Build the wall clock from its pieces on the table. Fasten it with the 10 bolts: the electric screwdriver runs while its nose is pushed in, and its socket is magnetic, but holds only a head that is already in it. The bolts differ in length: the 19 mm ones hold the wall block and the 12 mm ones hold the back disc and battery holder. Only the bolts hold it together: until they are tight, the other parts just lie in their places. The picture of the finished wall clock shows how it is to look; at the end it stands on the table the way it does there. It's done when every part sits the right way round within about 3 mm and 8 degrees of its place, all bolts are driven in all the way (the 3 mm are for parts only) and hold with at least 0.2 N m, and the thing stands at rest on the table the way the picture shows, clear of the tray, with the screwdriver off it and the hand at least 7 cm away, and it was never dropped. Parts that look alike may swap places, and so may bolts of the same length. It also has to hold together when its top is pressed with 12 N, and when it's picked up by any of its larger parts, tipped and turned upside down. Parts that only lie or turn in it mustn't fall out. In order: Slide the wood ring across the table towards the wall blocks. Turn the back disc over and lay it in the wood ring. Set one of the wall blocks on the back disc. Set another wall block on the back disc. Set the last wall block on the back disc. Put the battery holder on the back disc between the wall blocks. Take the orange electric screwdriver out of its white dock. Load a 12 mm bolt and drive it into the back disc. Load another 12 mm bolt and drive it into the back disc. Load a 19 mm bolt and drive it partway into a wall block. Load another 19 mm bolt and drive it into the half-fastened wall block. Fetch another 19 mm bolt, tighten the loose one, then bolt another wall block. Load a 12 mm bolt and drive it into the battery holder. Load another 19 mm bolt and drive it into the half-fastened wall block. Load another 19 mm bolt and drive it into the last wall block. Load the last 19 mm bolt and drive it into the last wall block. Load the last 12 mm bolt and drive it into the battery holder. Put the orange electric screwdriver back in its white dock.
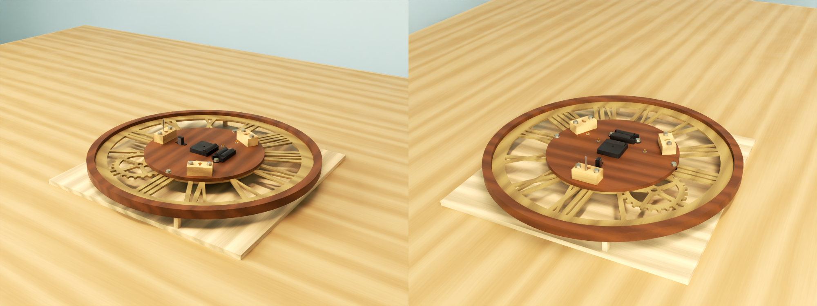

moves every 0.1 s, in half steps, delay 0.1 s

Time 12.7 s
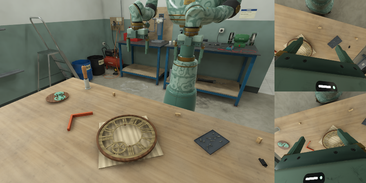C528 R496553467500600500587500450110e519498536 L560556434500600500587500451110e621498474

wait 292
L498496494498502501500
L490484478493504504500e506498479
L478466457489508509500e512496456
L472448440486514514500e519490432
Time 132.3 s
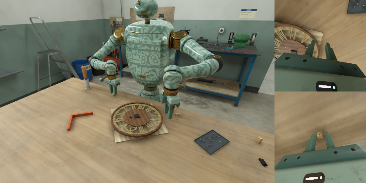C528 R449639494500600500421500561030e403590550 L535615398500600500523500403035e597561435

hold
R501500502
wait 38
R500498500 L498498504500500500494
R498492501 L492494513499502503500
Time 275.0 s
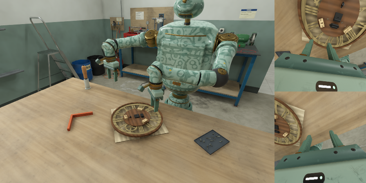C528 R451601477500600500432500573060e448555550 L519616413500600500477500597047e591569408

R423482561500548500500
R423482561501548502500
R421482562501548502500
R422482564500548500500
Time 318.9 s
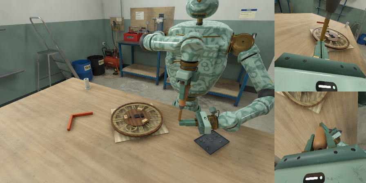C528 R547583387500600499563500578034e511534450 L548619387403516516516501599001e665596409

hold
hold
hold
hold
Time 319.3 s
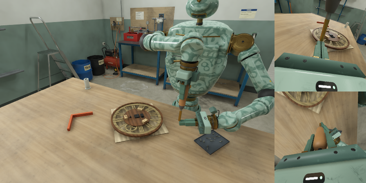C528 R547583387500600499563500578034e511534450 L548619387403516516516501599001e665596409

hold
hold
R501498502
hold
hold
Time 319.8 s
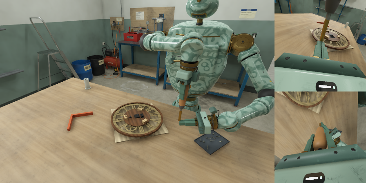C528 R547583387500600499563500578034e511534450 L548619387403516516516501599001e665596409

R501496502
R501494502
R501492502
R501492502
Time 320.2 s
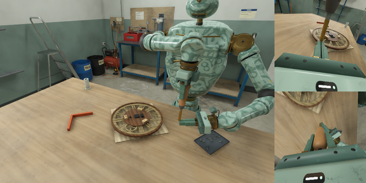C528 R547583387500600499563500578034e511534450 L548619387403516516516501599001e665596409

hold
hold
hold
hold
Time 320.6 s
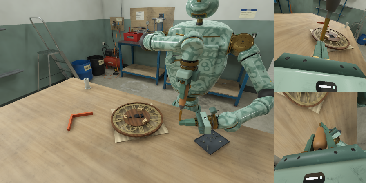C528 R547582387501600499563500578034e511534450 L548619387403516516516500599002e665596409

R501496502
R501494502
hold
hold
hold
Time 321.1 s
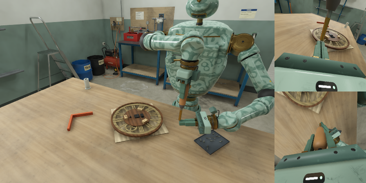C528 R547582387500600499563500578034e511534450 L548619387403516516516501599002e665596409

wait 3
R501494502
R501490502
R500488500
R500488500
hold
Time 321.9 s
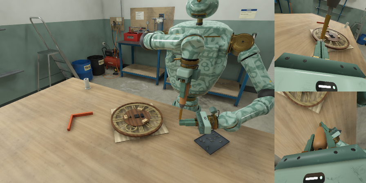C528 R547580387501600500563500578034e511533450 L548619387403516516516501599002e665596409

R499494503
hold
hold
R501498502
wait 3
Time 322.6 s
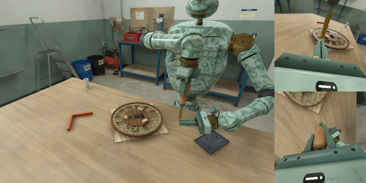C528 R547580387500600499563500578034e511532450 L548619387403516516516501599002e665596409

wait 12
R500498500
R500504500
R500508500
R501510502
R502508503
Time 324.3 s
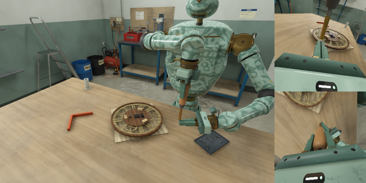C528 R547582387500600500563500578034e511533450 L548619387403516516516501599002e665596409

R502504503
R501502502500486500500
R500502500500450500500
R502500499500420500500
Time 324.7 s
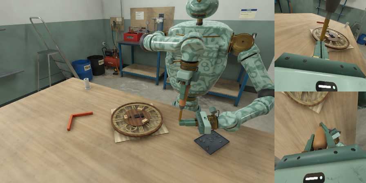C528 R547583387500600500549500587034e511536450 L548619387403516515516501599002e665596409

R503498501500408500500
R500498500499408498500
R500500500499408498500
R499500503497408499500
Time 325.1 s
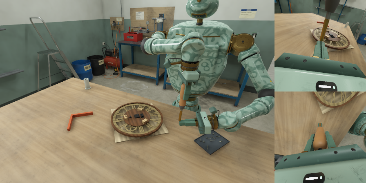C528 R548583387500600501481499598034e512541449 L548619387403517515516501599002e665596409

R501500504497408499500
R501500504497408499500
R504500502498408501500
R502498499500408500500
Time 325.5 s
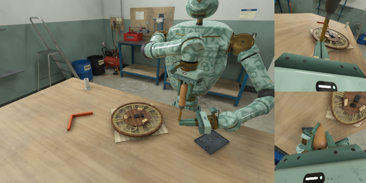C528 R548583387500600500428500570034e512545449 L548619387403516516516501599001e665596409

R498498501499408498500
R498498501499438498500
R497498502499508498500e489492502
R500498500500568500500
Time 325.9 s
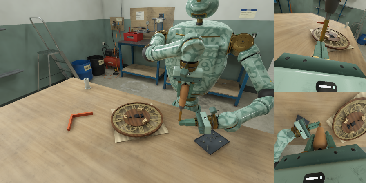C528 R548583387500600501403500526034e514549448 L548619387403516516516501599002e665596409

R501496502498590501500
R501496502498592501500
R500496500500592500500
R498496501500592500500e498482501
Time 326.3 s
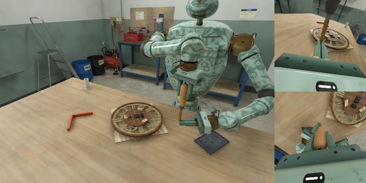C528 R547583387501600500447500585034e512542449 L548619387403516516516501599001e665596409

R499498498500592500500
R497498499500592500500
R500498500501592502500
R503496501499592503500
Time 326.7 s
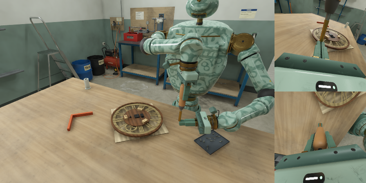C528 R547583387501600500505500600034e511539449 L548619387403516516516500599002e665596409

R504496499499592503500
R500496500500578500500
R500496500500542500500
hold
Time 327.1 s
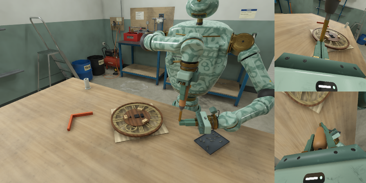C528 R547583387501600500561499579034e511534450 L548619387403516516516500599002e665596409

hold
hold
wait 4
R500496500
hold
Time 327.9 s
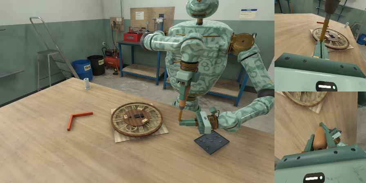C528 R547583387501600500562499578034e512534450 L548619387403516516516501599002e665596409

hold
hold
R499496503497502499500 L499500503500500500514
L499500503500500500506
hold
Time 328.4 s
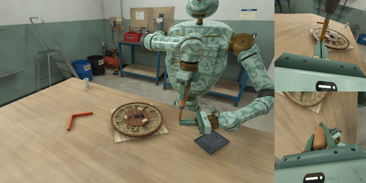C528 R547583387501600499563500578034e511534450 L548619387403516516516500599016e665596410

R501494502
R501488502
R501480502
R501472502
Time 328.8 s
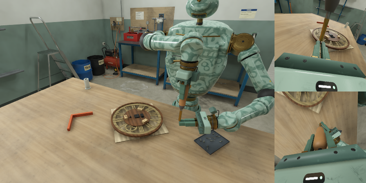C528 R547582387501600499563500578034e511532450 L548619387403516516516500599006e665596410

R501472502
R501476502
R501484502
hold
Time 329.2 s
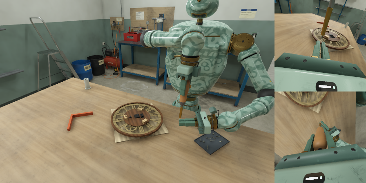C528 R547577387501600499563500578034e512530450 L548619387403516516516500599006e665596410

hold
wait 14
R499496503 L503498501500500500506
R495494503 L510498501501500497500
R487496506 L518498502502500492500
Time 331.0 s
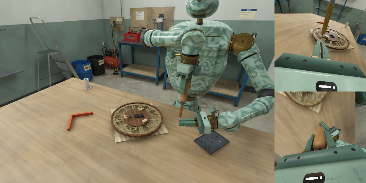C528 R547576387501600499563500578034e511530450 L548619387403516516516500599012e666595409

R472500509 L531502503505498482500
R454508514 L543506503509496470500
R440516518 L555512504512494456500
R431522522 L562518507513492448500
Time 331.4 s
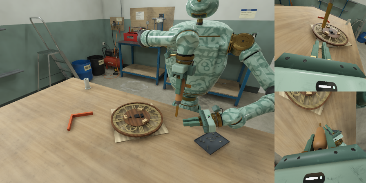C528 R541577389501600499563500578034e506530452 L554620387405528515514495599012e671588405

R428524526 L566520509514488445500e527404458
R427524527 L568522512514486442500
R426522523503500501500 L570522511512484442500
R427522520 L572520507509482441500
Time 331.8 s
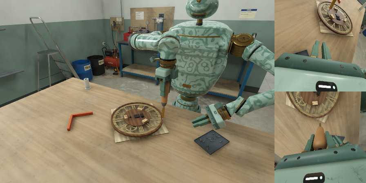C528 R523584394501600499563500578034e491536461 L570625389425565512498480598012e679565396

R428526522 L574520506507480442500
R430526525 L572518507506478441500
R433526523 L570518508503476440500
R442526517 L570518508500476442500
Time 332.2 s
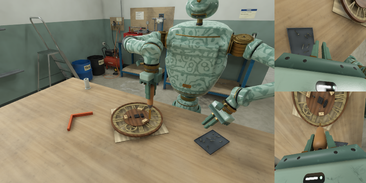C528 R510589398501600500563499578034e484540466 L583628391452588507477480595012e679560394

R457524512 L566518509498476446500
R475520509 L557518510498480453500
R487514506 L543518507497484463500
R497508502 L528516506497488473500
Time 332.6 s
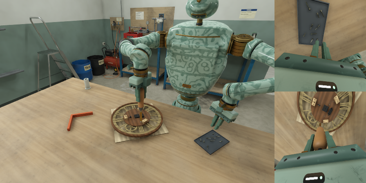C528 R499595401501600500563499578034e480544471 L598633392491600501454495588012e672557390

L514512503
L506508501500500493500
L501504502501500497500
hold
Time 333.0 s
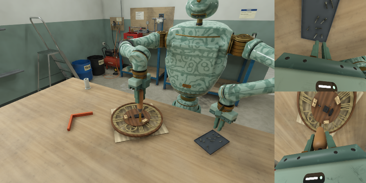C528 R499596401501600500563499578034e480545471 L601635393500600499450501587012e670558390

hold
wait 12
R501502502
R501506502
R498506501
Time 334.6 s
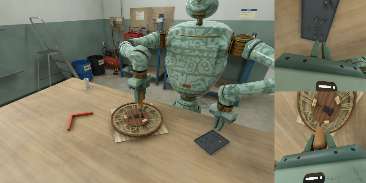C528 R499597401501600500563499578034e480545471 L601635393500600499450500587012e669558390

R498506501
R498506501
R499506503
R501506502
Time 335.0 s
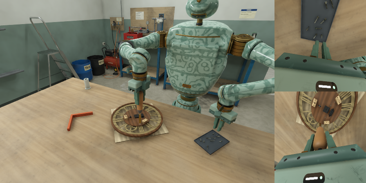C528 R499599401501600500563499578034e480547471 L601635393500600499450500587012e669558390

R501506502
R500504500
R501502502
hold
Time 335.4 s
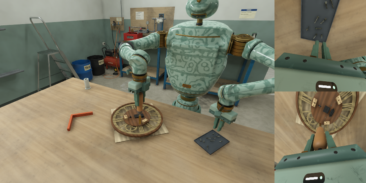C528 R499601401501600500563499578034e480547471 L601636393500600499450500587012e669558390

R501498502
hold
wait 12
R502498503
hold
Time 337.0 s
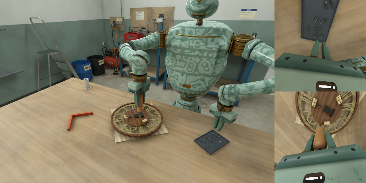C528 R499601401501600500563499578034e480548471 L601636393500600499450500587012e669558390

R501498504
hold
hold
hold
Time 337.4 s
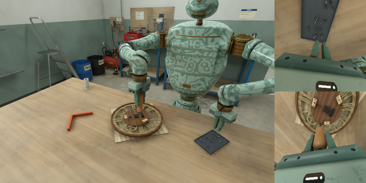C528 R499601402501600500563500578034e479548472 L601636393500600499450500587012e669558390

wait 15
R498498501
R498502501
R501504502
R501504502
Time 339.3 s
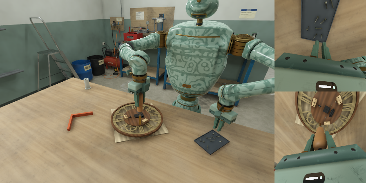C528 R499602402501600500563499578034e480548472 L601635393500600499450500587012e669558390

R501506502 L501500502
R498510501
R498510501
R501510502
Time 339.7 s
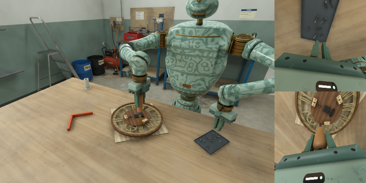C528 R499602402501600500563499578034e480549472 L601636393500600499450500587012e669558390

R501510502
hold
hold
hold
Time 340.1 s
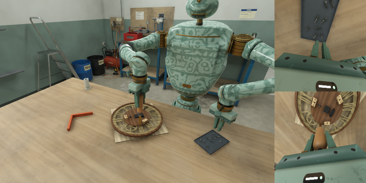C528 R499603402501600500563500578034e480549471 L601636393500600499450500587012e669558390

hold
hold
hold
hold
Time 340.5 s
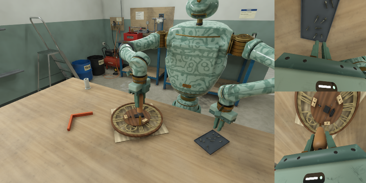C528 R499603402501600500563500578034e480549471 L601636393500600499450500587012e669558390

hold
hold
hold
hold
